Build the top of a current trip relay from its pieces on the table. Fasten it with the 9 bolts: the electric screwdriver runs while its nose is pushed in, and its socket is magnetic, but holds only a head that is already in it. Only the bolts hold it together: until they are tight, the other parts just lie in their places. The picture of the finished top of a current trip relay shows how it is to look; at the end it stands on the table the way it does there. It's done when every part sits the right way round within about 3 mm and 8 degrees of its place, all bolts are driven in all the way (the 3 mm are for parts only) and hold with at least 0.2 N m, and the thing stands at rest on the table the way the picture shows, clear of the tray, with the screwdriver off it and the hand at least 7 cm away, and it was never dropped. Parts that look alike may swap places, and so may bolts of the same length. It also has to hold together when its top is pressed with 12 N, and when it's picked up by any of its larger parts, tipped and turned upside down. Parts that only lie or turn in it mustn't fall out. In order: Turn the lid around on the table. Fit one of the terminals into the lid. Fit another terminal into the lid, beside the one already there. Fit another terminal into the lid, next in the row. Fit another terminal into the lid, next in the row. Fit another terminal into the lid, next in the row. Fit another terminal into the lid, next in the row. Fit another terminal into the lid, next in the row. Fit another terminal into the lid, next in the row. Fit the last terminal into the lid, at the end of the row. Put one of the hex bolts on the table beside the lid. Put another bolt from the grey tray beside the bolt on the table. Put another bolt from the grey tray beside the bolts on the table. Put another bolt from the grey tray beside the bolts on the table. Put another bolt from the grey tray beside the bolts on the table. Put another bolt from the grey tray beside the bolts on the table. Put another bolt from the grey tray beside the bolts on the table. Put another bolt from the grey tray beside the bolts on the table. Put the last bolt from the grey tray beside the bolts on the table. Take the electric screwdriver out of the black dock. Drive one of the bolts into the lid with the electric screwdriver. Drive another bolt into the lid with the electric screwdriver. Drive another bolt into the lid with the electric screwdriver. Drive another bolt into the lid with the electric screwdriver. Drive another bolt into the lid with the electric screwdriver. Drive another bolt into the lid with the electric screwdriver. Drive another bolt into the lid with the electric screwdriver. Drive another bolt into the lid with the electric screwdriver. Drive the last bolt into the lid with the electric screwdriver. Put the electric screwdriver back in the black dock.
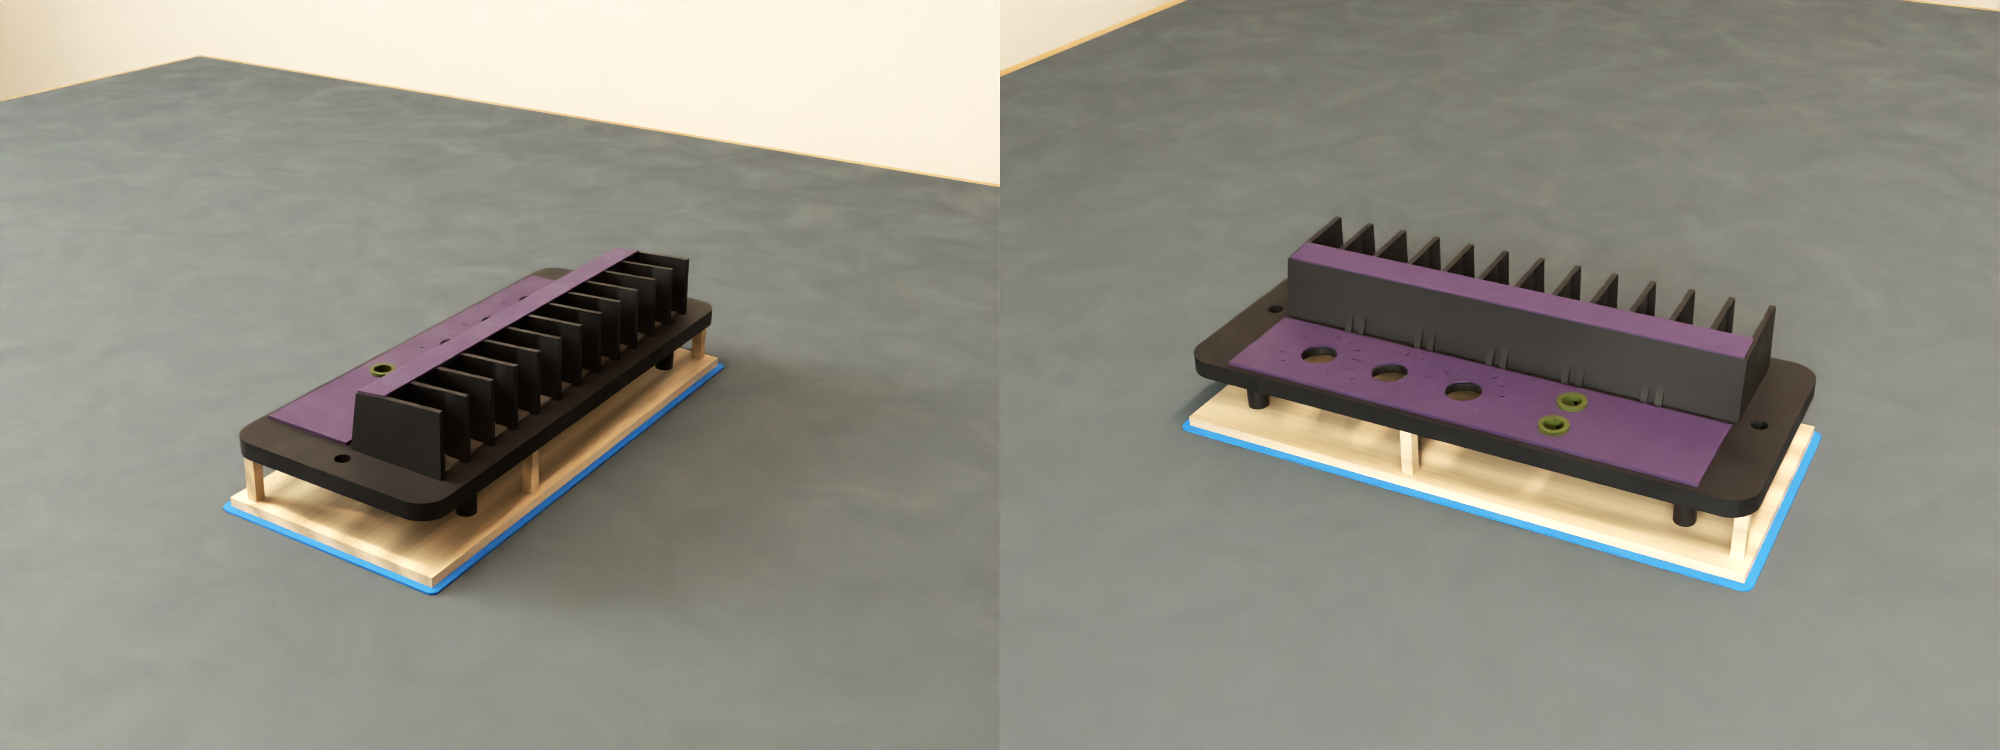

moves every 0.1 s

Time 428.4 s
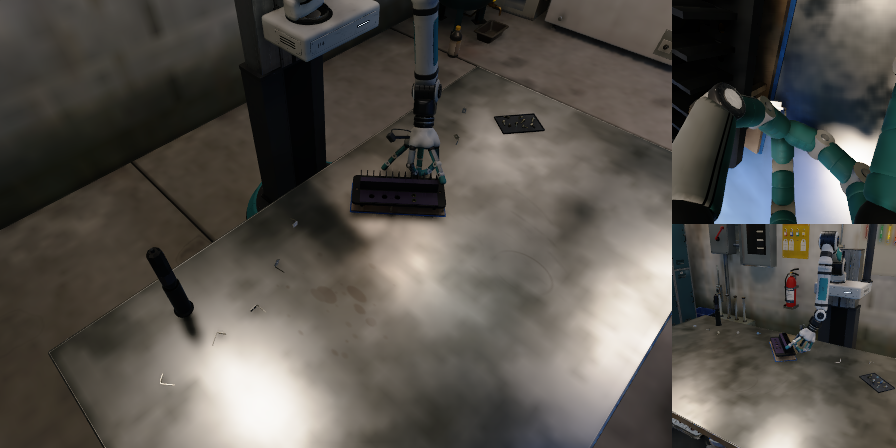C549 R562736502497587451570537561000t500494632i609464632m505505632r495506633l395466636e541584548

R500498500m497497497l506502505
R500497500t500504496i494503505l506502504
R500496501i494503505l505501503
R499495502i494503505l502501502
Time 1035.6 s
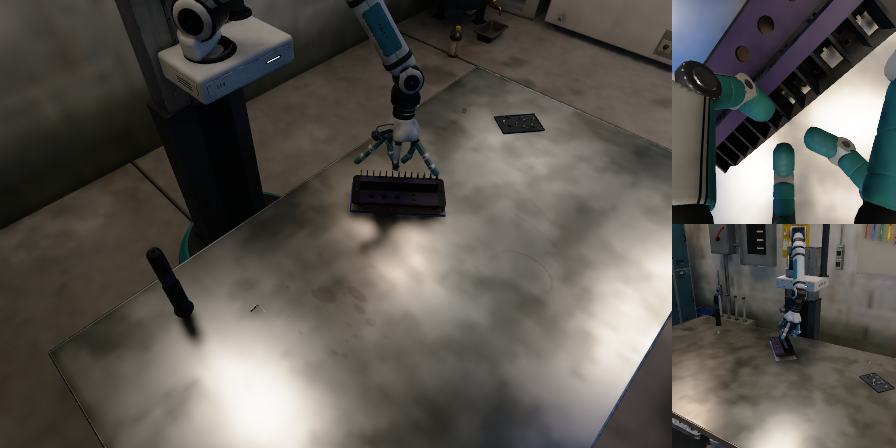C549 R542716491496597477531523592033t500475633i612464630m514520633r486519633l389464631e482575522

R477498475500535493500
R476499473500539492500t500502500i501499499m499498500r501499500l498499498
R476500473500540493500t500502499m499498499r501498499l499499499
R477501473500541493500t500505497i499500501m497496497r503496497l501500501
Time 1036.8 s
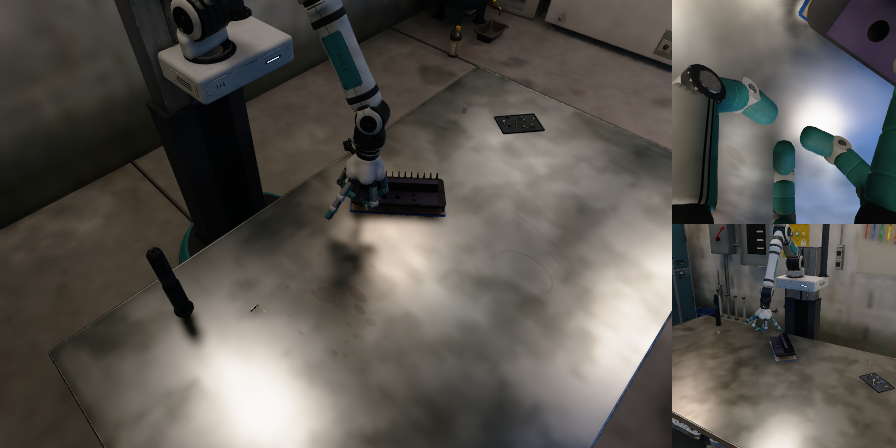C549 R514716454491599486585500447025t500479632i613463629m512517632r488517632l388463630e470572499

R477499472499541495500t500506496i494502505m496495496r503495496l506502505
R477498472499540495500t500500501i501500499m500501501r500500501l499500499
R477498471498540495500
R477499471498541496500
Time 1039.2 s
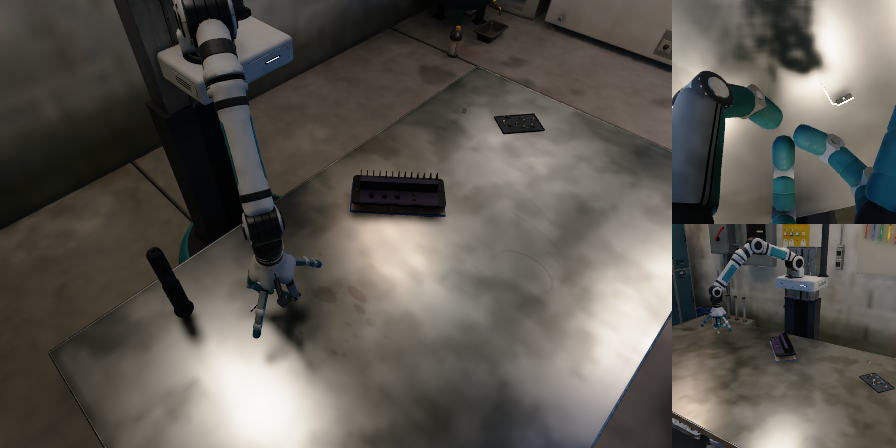C549 R464725390500600501418500557015t500484633i612463629m509513632r491513632l387464629e439593461

R500499501
hold
hold
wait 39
R497500501
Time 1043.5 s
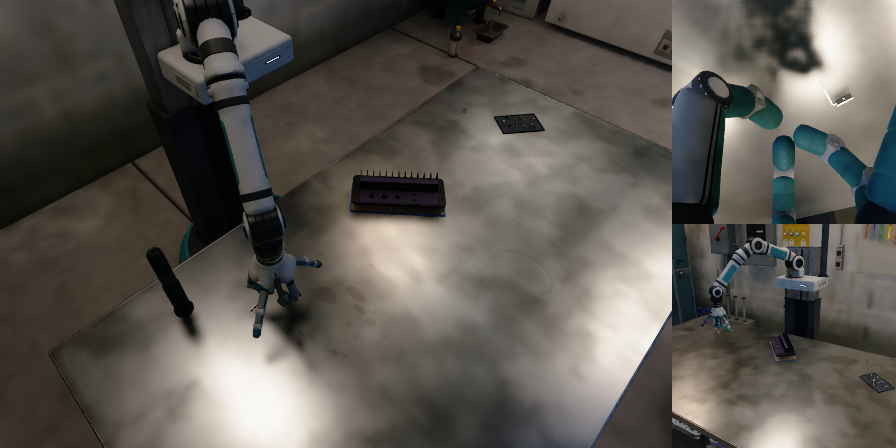C549 R464725390500600500418500557015t500484633i612463629m509513632r491513632l387464629e439593461

R492504500500501500500
R484509500500502500500
R475515500500503500500
R470520499500503500500
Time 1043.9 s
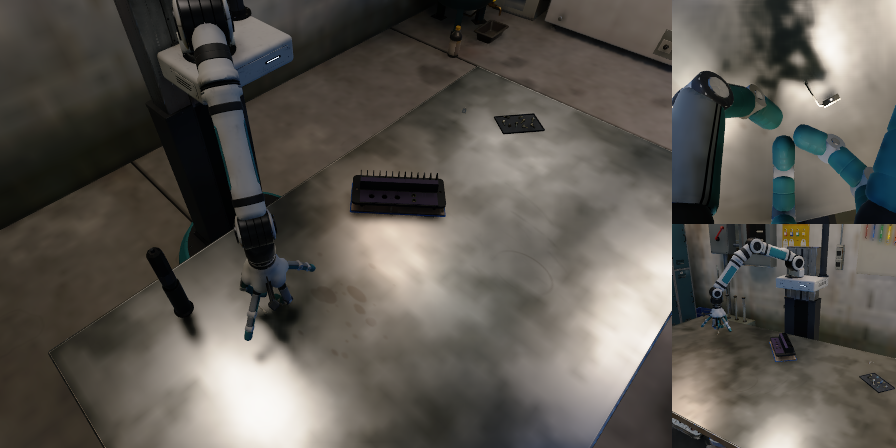C549 R458729390500600500420500559015t500484633i612463629m509513632r491513632l387464629e436595460

R470523497500503500500
R475522497500503500500
R484518498
R492513499
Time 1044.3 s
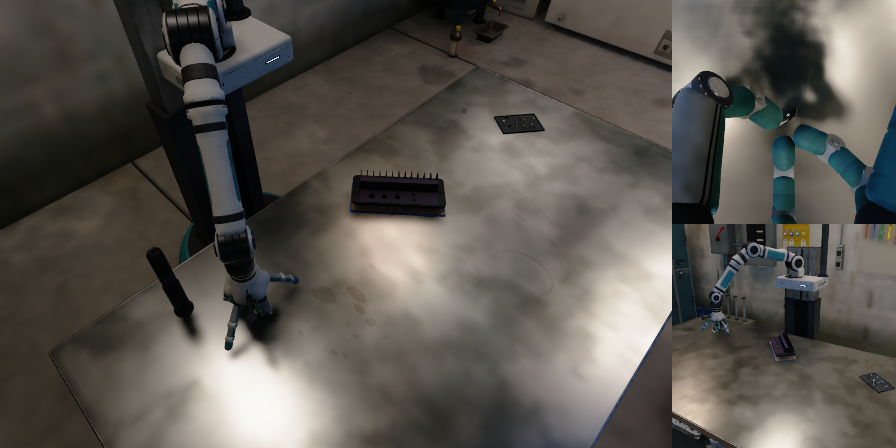C549 R448739388500600501422499562015t500484633i612463629m509513632r491513632l387464629e431601456

R498507500
R500502501
hold
R500499501
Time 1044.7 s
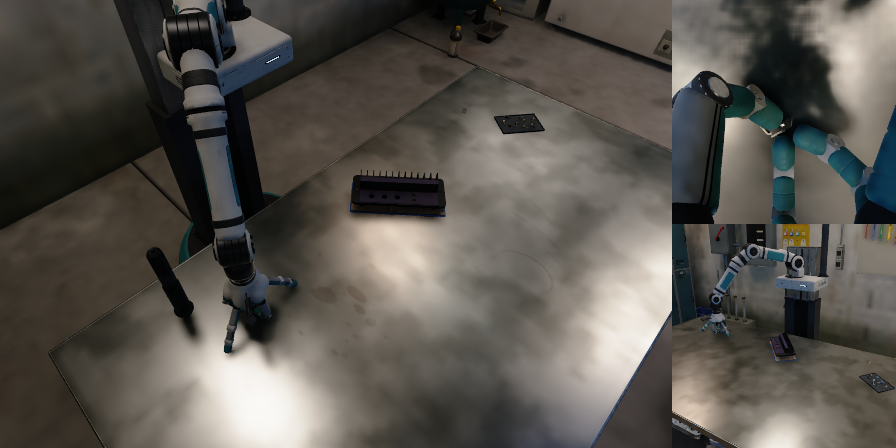C549 R447741388500600501422500562015t500484633i612463629m509513632r491513632l387464629e431603455

Rt500503500m498497500r502498500
Rt500505500m497496500r503496500
Rt500505500
R500499501t500505500m497496500r503496500
Rt500505500m497496500r503496500
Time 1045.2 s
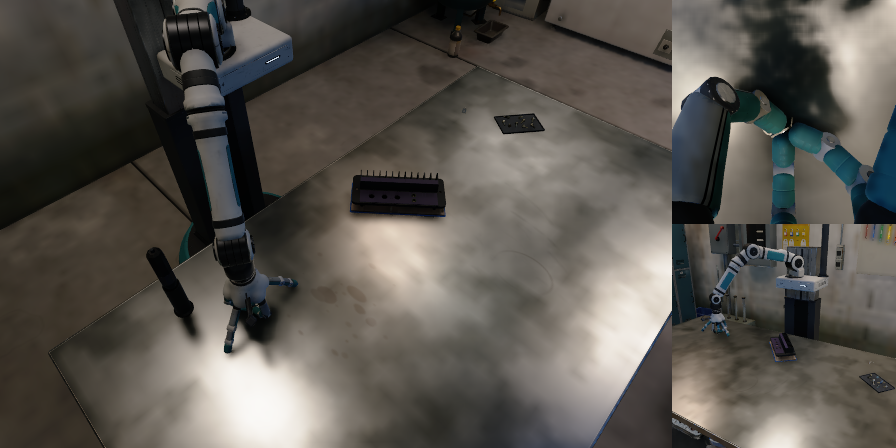C549 R447741388500600501422500562006t500489633i612463629m507509633r493509633l387464629e431603455

Rt500505500m497496500r504496500
Rt500505500m496495501r505495501
Rt500501499m498499498r502499498
Rt500503496i499500501m497497495r503497495l502500502
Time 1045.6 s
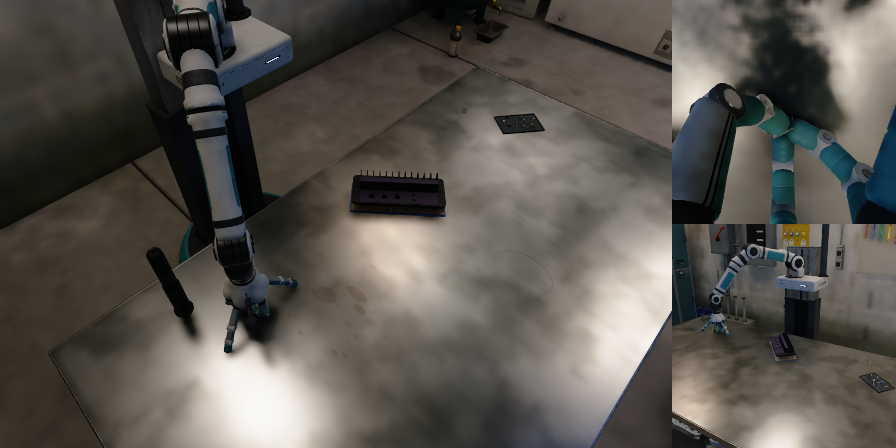C549 R447741388500600501422500562001t500492634i612463629m506507636r494507636l387464629e431603455

Rt500504495i496501504m496496494r504497494l505501504
Ri494502505m496497496r503497496l506502505
Rt500504497i494502505r502496497l506502505
Ri494502505r502496498l506502505
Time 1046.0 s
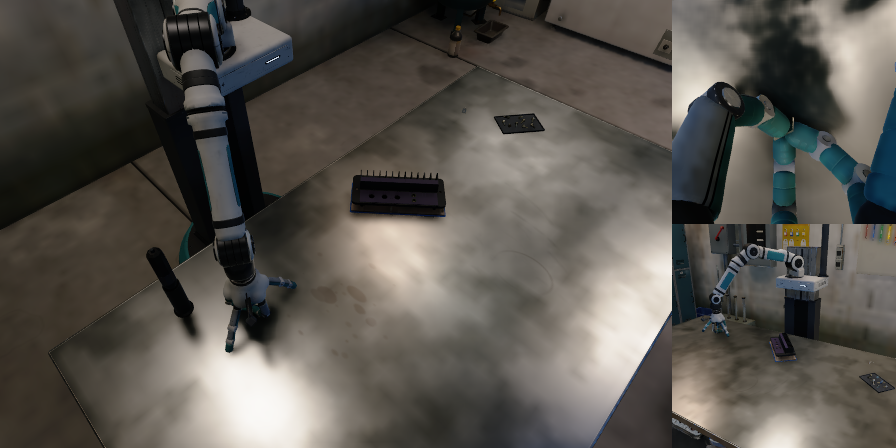C549 R447741388500600501422499562000t500493632i608465633m505507633r495507633l393465633e431603455

R500497501i494502505m498496498l506502505
R500495501i494502504l506502504
R500493501i494502504l506502504
R500492501t500505497i494502504r501496497l506502504
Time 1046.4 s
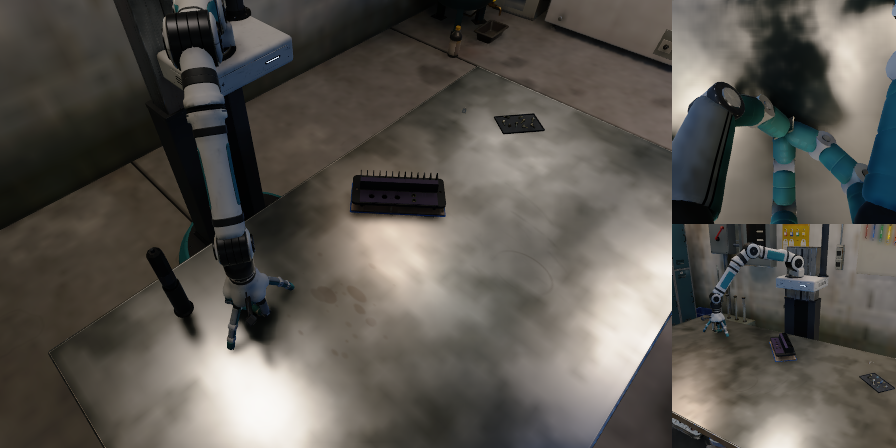C549 R448739388500600501422500562000t500493632i601467638m505506633r495507634l400467639e431602456

R500490501i494502504l507502504
R500491501i493502504l507502504
Ri493502504l507502504
Ri493502503m499496497l506502503
